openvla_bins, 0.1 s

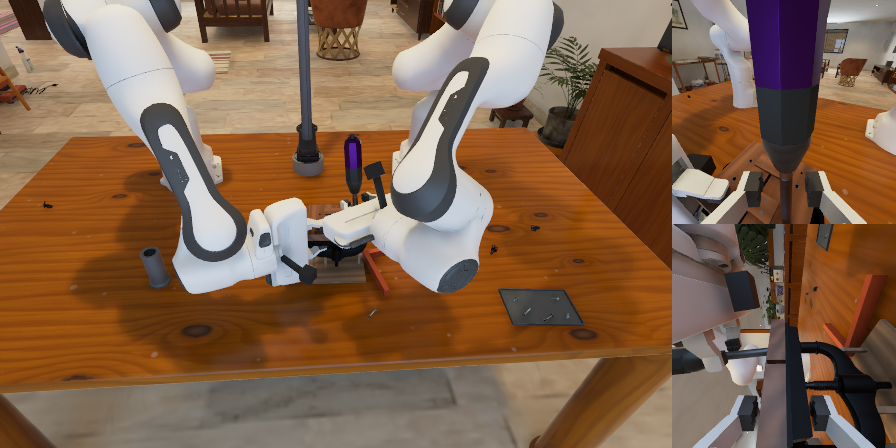R -32 25 823, 90 -26 34, -2 78 63, 44. L 42 -44 790, -49 -44 75, 87 -33 37, 35. Camera 669, 1 -78 -63

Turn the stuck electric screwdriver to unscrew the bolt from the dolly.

128 128 128 128 128 128 139 127 128 129 128 128 128 97
